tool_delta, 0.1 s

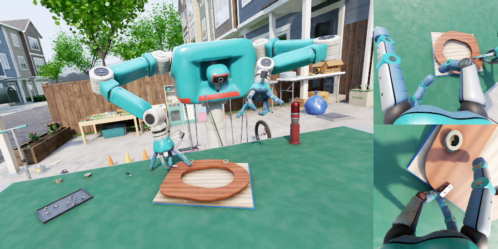R -111 356 728, 14 99 -3, -30 2 -95, 0, tips 0 -3 123, 84 0 117, 0 7 123, -86 0 116. L 241 169 709, -36 71 -61, -73 -62 -28, 18, tips 0 16 111, 95 0 110, 0 -15 111, -96 0 109. Base. Camera 382, -3 25 97, 99 12 0

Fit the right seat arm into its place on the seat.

R498499506502501496500t500504498i500500500m500494497r500500500 L500500500500500500501t500500500i501500499m500500500r500500500
